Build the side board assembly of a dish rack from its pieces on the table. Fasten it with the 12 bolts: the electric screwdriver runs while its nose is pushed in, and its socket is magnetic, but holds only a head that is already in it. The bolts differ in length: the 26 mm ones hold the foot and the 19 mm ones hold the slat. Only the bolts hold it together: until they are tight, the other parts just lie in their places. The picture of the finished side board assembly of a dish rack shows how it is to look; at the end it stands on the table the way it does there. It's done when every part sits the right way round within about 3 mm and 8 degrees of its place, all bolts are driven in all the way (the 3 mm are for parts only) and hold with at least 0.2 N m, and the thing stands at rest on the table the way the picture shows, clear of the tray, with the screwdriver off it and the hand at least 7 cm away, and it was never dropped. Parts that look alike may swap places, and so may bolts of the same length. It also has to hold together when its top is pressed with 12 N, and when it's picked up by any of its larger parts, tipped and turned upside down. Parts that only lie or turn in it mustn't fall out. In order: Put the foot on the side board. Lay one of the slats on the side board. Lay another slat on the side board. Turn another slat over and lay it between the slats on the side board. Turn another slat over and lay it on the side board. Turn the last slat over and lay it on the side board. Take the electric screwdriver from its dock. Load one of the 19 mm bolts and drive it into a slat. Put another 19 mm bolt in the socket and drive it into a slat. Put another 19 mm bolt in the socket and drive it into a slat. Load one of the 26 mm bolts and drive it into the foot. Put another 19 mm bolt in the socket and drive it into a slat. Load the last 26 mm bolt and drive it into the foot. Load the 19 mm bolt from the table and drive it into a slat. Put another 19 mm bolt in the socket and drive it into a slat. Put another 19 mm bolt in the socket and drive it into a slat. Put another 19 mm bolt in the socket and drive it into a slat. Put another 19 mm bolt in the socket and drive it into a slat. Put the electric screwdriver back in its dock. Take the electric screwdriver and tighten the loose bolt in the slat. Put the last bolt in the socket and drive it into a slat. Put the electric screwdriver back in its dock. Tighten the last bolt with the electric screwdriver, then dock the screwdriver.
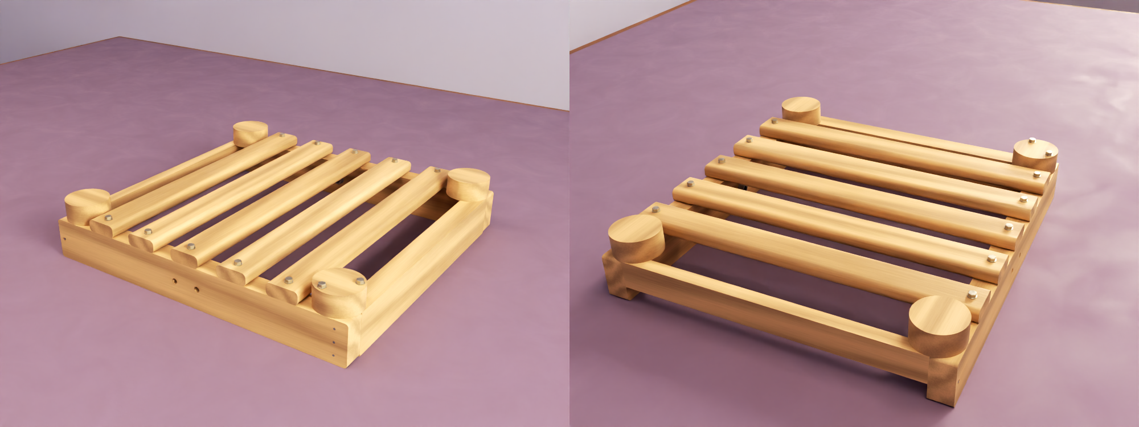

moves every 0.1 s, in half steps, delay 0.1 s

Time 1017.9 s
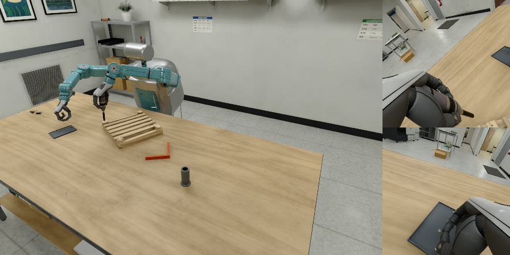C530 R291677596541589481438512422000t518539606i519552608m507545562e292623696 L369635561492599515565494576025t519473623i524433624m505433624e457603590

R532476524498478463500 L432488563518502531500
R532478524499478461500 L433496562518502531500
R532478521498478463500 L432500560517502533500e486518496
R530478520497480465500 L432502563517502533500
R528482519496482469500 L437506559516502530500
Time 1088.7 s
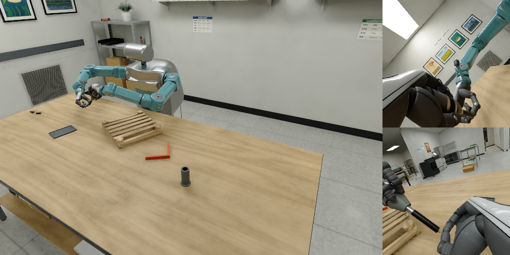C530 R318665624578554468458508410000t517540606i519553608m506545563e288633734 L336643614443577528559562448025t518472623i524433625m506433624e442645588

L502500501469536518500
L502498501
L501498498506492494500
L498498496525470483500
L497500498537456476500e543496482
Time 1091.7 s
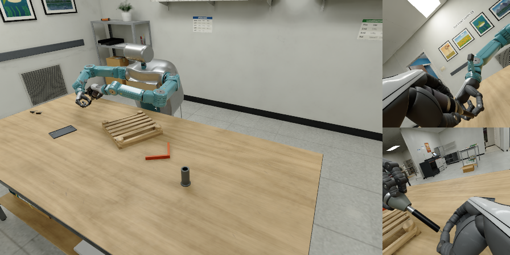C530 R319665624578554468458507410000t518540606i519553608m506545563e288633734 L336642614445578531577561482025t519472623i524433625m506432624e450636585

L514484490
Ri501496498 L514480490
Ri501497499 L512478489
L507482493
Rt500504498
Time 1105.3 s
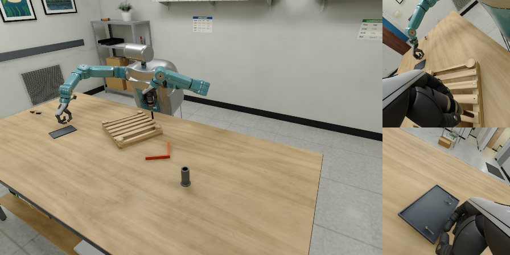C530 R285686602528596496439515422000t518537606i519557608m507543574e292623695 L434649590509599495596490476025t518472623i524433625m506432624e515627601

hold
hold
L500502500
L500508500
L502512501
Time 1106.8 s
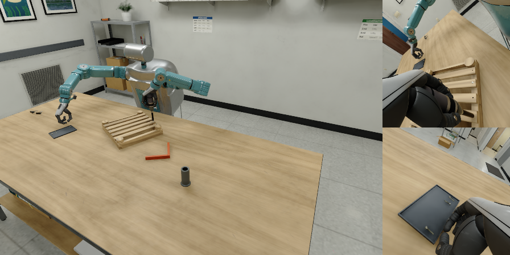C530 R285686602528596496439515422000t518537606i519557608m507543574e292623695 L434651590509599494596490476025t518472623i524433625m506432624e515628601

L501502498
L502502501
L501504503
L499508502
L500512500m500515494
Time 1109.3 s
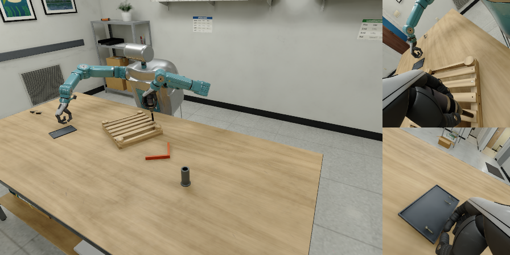C530 R285686602528596496439515422000t518537606i519557608m507543574e292623695 L434653590509599494596490476025t518473623i524433624m506433623e516629601

hold
hold
hold
hold
hold
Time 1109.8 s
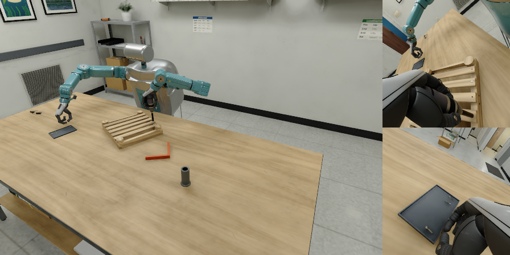C530 R285686602528596496439515422000t518537606i519557608m507543574e292623695 L434653590509599494596490476025t518473623i524433624m506433623e516629602

hold
hold
L500510500
L500512500
L500516500
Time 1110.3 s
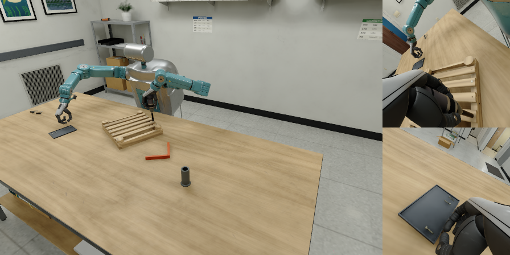C530 R285686602528596496439515422000t518537606i519557608m507543574e292623695 L434653590509599494597490476025t518473623i524433624m506433623e516629602

hold
R498502499 L500518500t502468487
L501520498
L501522498t501467486i497514495m500513495
hold
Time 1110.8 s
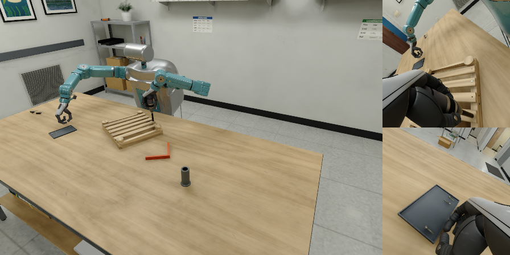C530 R285686603528596496439515422000t518537606i519557608m507543574e292623695 L434654590509599494597490476025t519473624i524433624m506433623e516629602

hold
Li498515495
hold
hold
hold
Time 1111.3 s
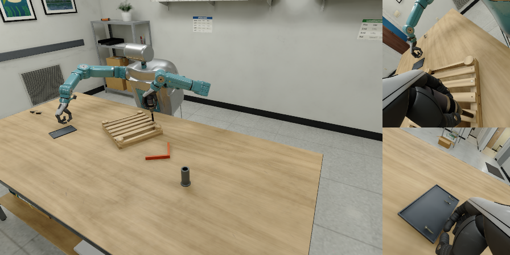C530 R285686603528596496439515422000t518537606i519557608m507543574e292623695 L434654590509599494597490476025t518473623i524433624m506433623e516629602

hold
hold
L500522500
hold
L503520499
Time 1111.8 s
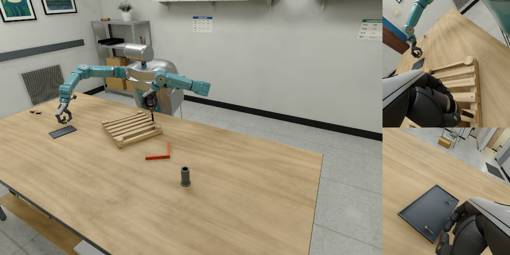C530 R285686603528596496439515422000t518537606i519557608m507543574e292623695 L434654590509599494597490476025t518473623i524433624m506433623e516629602

hold
hold
L500520500
hold
hold
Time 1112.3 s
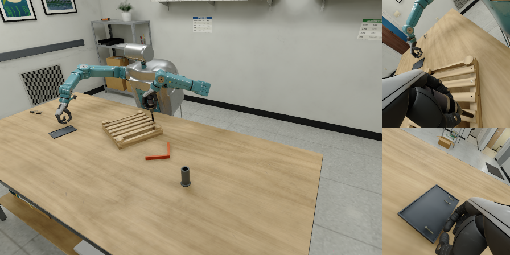C530 R285686603528596496439515422000t518537606i519557608m507543574e292623695 L434654590509599494597490476025t518473623i524433624m506433623e516629602

L500520500
hold
hold
hold
hold
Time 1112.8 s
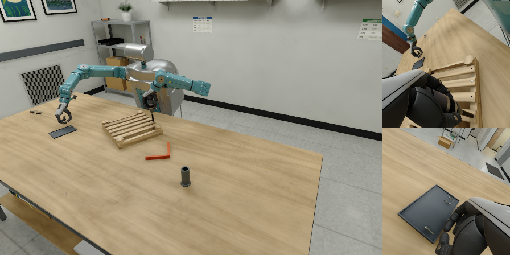C530 R285686603528596496439515422000t518537606i519557608m507543574e292623695 L434654590509599494597490476025t519473623i523433624m505433623e516629602

L501520498
hold
hold
hold
hold
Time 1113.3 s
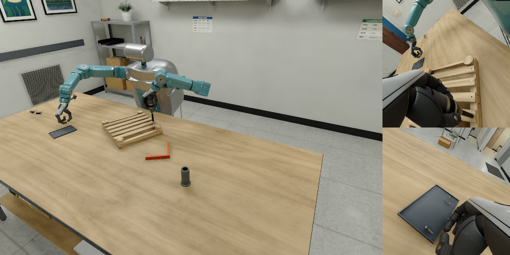C530 R285686603528596496439515422000t518537606i519557608m507543574e292623695 L434654590509599494597490476025t519473623i523433624m505433623e516629602

L500520500503492499500
L500520500503482499500
L501510498502480501500
L501496498502486501500
L501490498502496501500
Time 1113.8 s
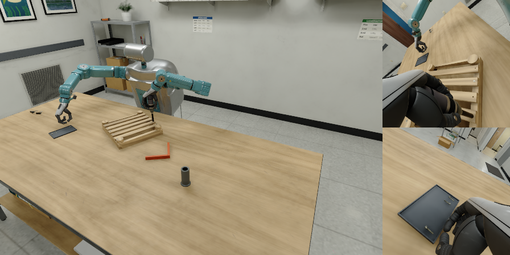C530 R285686602528596496439515422000t518537606i519557608m507543574e292623695 L434654590509599495599490487025t518473623i523433624m506433624e517629603

L498490499502506501500
L498490499m500514494
L497486501500498500500
L497488501
hold
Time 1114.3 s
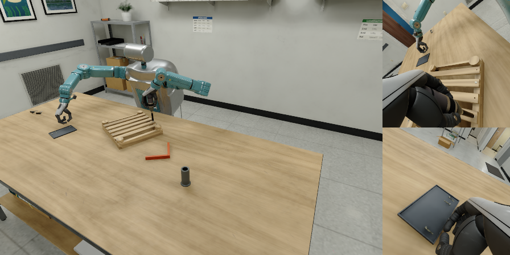C530 R285686602528596496439515422000t518537606i519557608m507543574e292623695 L434651590510599496599490486025t518473623i524433625m506432624e516629602

hold
hold
hold
hold
hold
hold
Lt501468486
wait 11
Lm500515494
hold
R500496500 L500494500
R502488501 L502490501
R502486501 L502484501
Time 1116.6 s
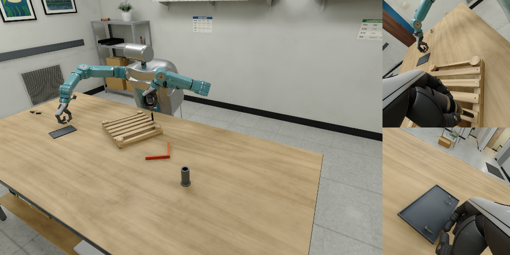C530 R285686602528596496439515422000t518537606i519557608m507543574e292623695 L434651590510599496599490487025t518472623i524433625m506432624e516628602

R500488500 L502478501
R498498499 L500468500e495486497
R500506500 L500460500
R500512500 L500458500
R500514500 L498460499
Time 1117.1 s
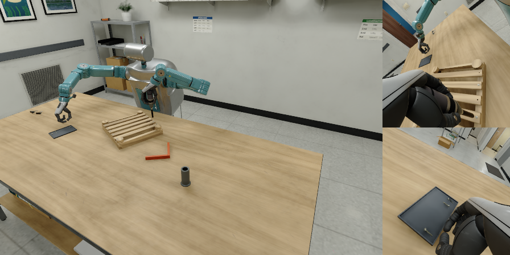C530 R285684602528596496439515422000t518537606i519557608m507543574e292622695 L434644590510599496599490487025t518472623i524433625m506432624e515626601

R500508500 L497462501
L499468502
L500478500
L500486500
L500492500
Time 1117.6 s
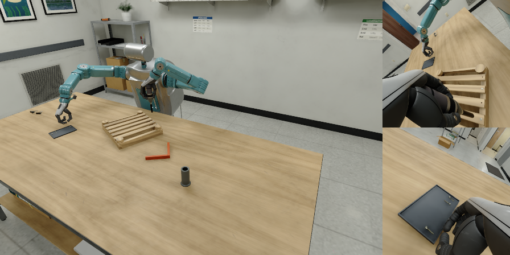C530 R285686602528596496439515422000t518537606i519557608m507543574e292623695 L434636590510599496599490487025t518472623i524433625m506432624e512623599

R500500500
hold
hold
hold
Lt501468487
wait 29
Lm500515493
hold
hold
hold
hold
hold
hold
hold
Lt501469487
hold
hold
hold
hold
hold
hold
hold
hold
hold
hold
R504502498
R509506494500502500500
R515512488500506500500
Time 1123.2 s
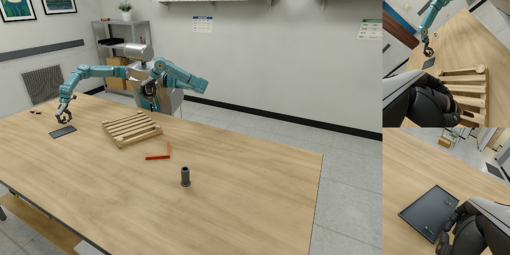C530 R286686602528596496439515422000t518537606i519557608m507543574e292623695 L434635590510599496599490487025t518473623i524433625m506432624e511623599

R517516485500506500500
R516518487500506500500
R511518490500506500500
R506516494
R502516497500502500500
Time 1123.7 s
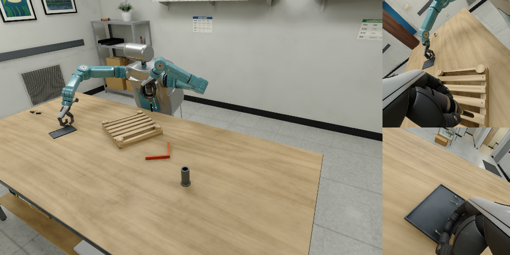C530 R289690599528596495435515426000t518537606i519557608m507543574e293624691 L434635590510599496599490487025t518473623i524433625m506432624e511623599

R501514498
R500512500
hold
R499508502i499501500
hold
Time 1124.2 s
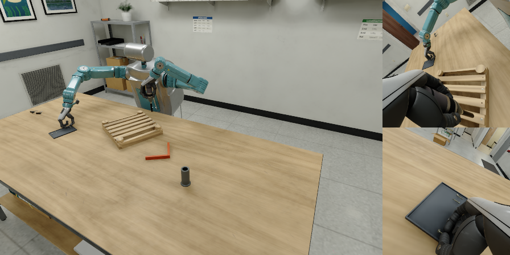C530 R290692598528596494434515426000t518537606i519556607m507543574e294625690 L434635590510599496599490487025t518473623i524433625m506432624e511623599

hold
Ri499502501
hold
hold
Ri499502502
hold
hold
Ri499503502
hold
hold
hold
hold
hold
hold
Ri499504502
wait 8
Lm500516493
Ri499504502
hold
hold
Li498516495
hold
hold
hold
hold
Ri499505502
hold
Ri499505503
hold
R499508502
Ri499504503
hold
hold
hold
R499508502
hold
R499506502t500502500i500499501
Rt500504500i501495500
hold
R501506503t500504500i501495499
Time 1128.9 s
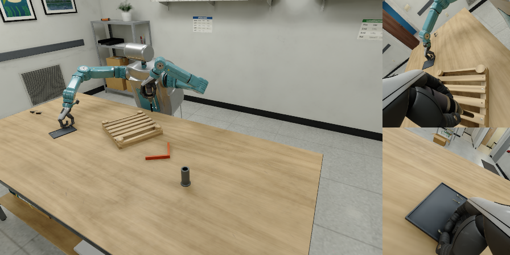C530 R289692598528596494434515426000t518539606i519556608m507543574e294625690 L434635590510599496599490487025t518473623i524433625m506432624e511623599

Rt500499500i500499500
Rt500501498i500498498m500500499
Rt500504497i500496497m500500497
hold
Rm500500497
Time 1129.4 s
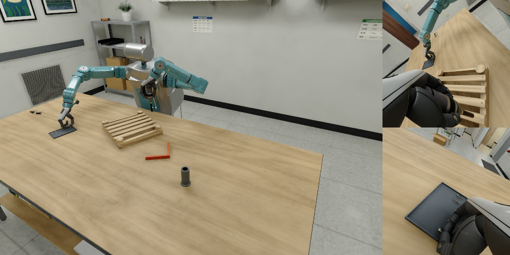C530 R290693598528596494434515426000t518540606i519553607m507543573e294625690 L434635590510599496599490487025t518473623i524433625m506432624e511623599

R501506503m500500497
R501508503m500500497
Rm500500497
Rm500500497
R501502503m500500497
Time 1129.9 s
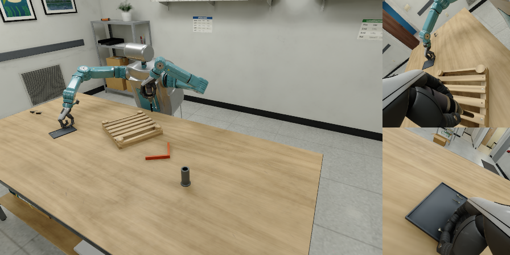C530 R290693598528596494434514426000t518540606i519553607m507544568e293625690 L434635590510599496599490487025t518473623i524433625m506432624e511623599

R499496504m500500497
R501488503m500500497
R500482500i501496498
R500478500m500501498
R500478500 Li497517494
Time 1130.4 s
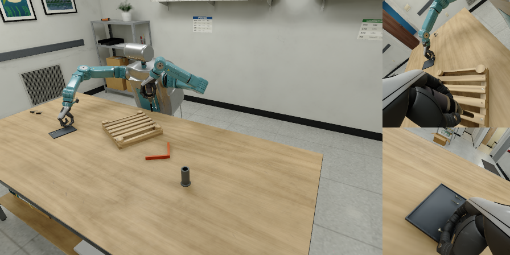C530 R290690599528596495434515426000t518540606i519553607m507544564e293624691 L434635590510599496599490487025t518473623i524433625m506432624e511623599

R502484501
hold
Li498517494
Lt501469488
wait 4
L499498502
R500498500 L492494505501502503500
R503494502499500497500 L482490510502506504500
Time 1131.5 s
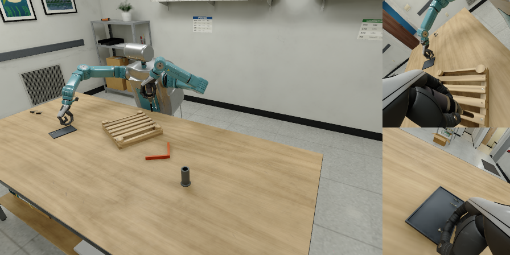C530 R290687599528596495434515426000t518540606i519553607m507545563e293623691 L434635590510599496599490487025t518473623i523432625m505432624e511623599

R508488503499498494500e499490504 L468486512501510506500
R513486506498496492500 L455484518502514508500
R521482509498494489500 L440480525505518510500
R526482515498492484500 L430476531506522513500
R531480518496490481500 L419472536506526516500
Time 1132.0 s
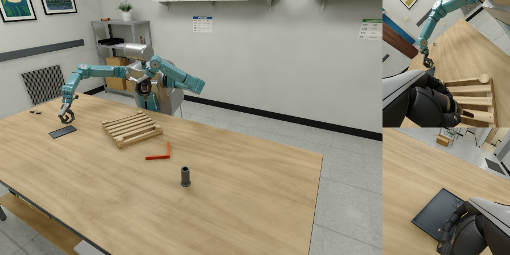C530 R293684600534594494437518425000t518540606i519553608m507545563e293622693 L424632594503600498597496476025t518473623i523432625m505432624e504621594

R538478522495490478500 L413472541505528518500e434486473
R546474525493490474500 L409474543505528518500
R552474527493488471500t501504498 L409478543504528519500
R556478532493486467500 L407484540504528519500
R562476533491486463500 L405488539502528518500e418498482
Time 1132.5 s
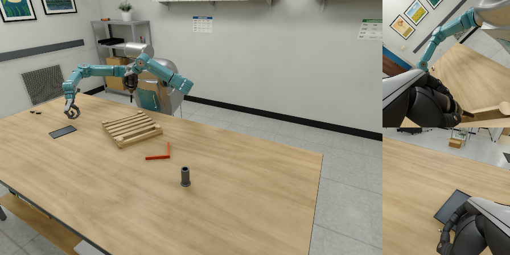C530 R305678606553585494449526418000t518540606i519553607m507545563e290623702 L401625605488599503587512453025t518473623i523432625m505432624e486619587

R570472539489486459500e488526544 L406492541500528519500
R575472542487484458500 L408496542500528519500
R576472540485484457500 L416502541500524519500
R573482538487486458500 L427512536499520516500
R571488534487488461500 L438516526500516512500
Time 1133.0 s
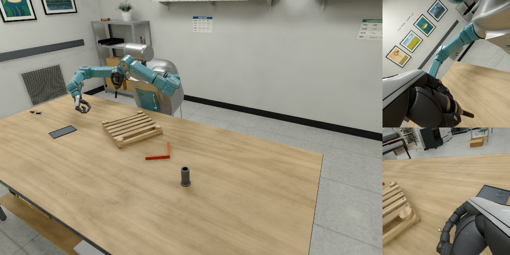C530 R324670616580560495471531409000t518540606i519553607m507545563e287630713 L375624616474596509570525433025t518473623i523432625m505432624e463620584

R569490533487488465500 L451516520501512510500
R562492529488490468500 L466518516500508507500
R554494523488492471500 L479518510499504504500
R545496522490494475500 L490512505
R539498521493494478500 L496508502
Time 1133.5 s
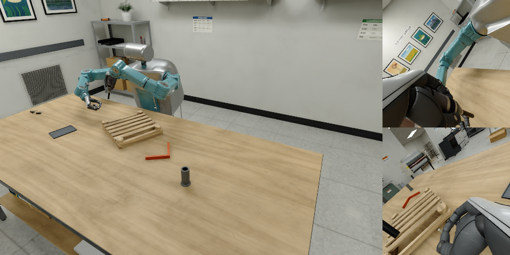C530 R342666624594533498489526404000t518540606i519553607m507545563e287639720 L363629621467594512560530426025t518473623i523433625m505432624e453625585

R533498519494496484500 L497504501
R526498515494498487500e505526510 Le503494499
R520500513496498488500
R515502510497498491500
hold
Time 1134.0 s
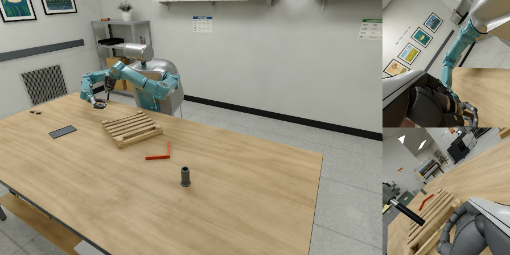C530 R350665629598518500496521402000t518540606i519553607m507545563e288646723 L362631622467594512560530426025t518473623i523433625m505432624e452625585

hold
hold
Lt500469487
Lm500516492
hold
Lt500469488
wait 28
Ri500497499
hold
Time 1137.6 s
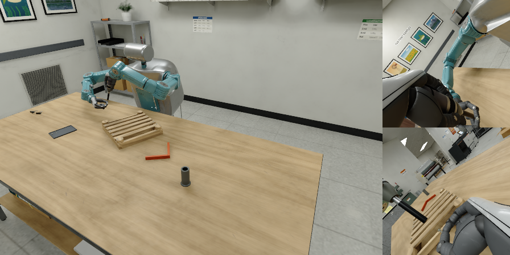C530 R351665629599516500497520402000t518540606i519553607m507545563e288646723 L362631622467594512560530426025t518473623i523433625m505432624e453625585

hold
Ri501496498
hold
hold
Rt500505497
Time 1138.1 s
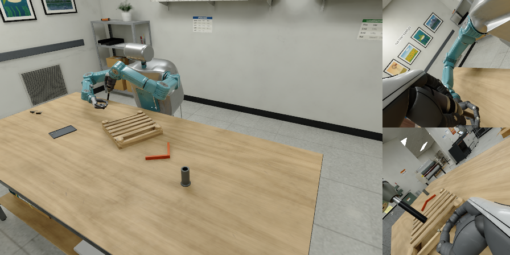C530 R351665629599516500497520402000t518540606i519553608m507545563e288646723 L362631622467594512560530426025t518473623i523433625m505432624e452625585

hold
hold
hold
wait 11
L502500501
L500506500
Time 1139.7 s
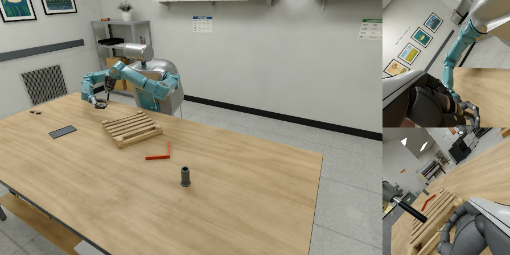C530 R351665629599516500497520402000t518540606i519553608m507545563e288646723 L362631622467594512560530426025t518473623i523433625m505432624e452625585

L499512502
L496516502
L496518502
L496516502
L495512504
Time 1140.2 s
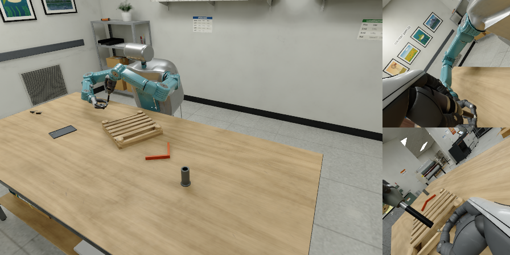C530 R351665629599516500497520402000t518540606i519553608m507545563e288646723 L362635622467594512560530426025t518473623i523433625m505432624e453627585

R500498500 L495508504
L498506503
L499504502
L497502501t500470488
hold
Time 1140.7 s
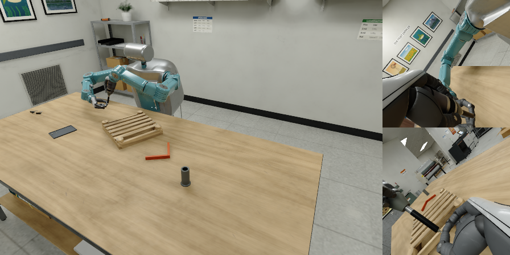C530 R351665629599516500497520402000t518540606i519553608m507545563e288646723 L361637623467594512560531426025t518473623i523433625m505432624e452628585

L500500500
hold
hold
hold
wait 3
L500500500493516503500
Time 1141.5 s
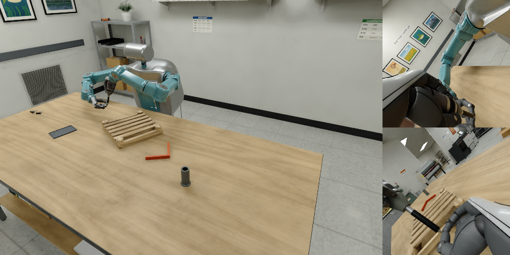C530 R351665629599516500497520402000t517540606i519553608m507545563e288646723 L360637623467594512560530426025t518473623i523433625m505432624e452628585

L499500502485540509500
Rt501504498 L498500503477556514500
L499500504476560515500e454496513
L502500504476560515500
L502500501474560514500
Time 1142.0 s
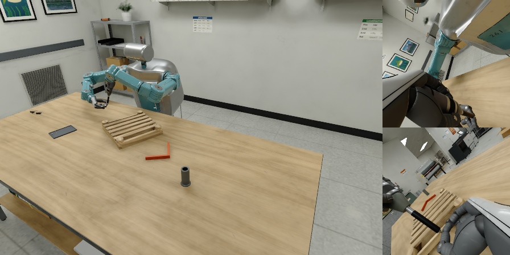C530 R351665629599516500497520402000t517540606i519553608m507545563e288646723 L360637623463592511523520405025t518473623i523433625m505432624e444630587

L503500499482546510500
L501500498491522503500
L499498497502490497500
L498498499515460491500e531502489
L497498501523444486500
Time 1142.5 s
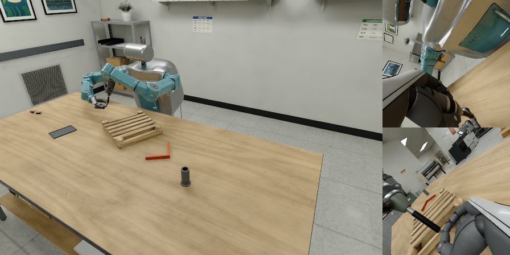C530 R351665629599516500497520402000t517540606i519553608m507545563e288646723 L360638623461591511504513401025t518473623i523433625m505432624e437628589

L499500502524440485500
L499500502524438485500
L500500500525438488500e552494486
L502500501525440488500
L503500499525440488500
